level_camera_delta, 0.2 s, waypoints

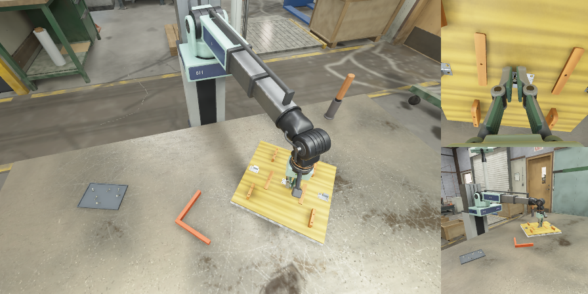R 244 629 346, 4 100 3, -96 3 29, 6. Base. Camera 670, -1 77 64, 100 1 0

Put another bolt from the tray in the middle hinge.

R500503500500500500497 B500500500
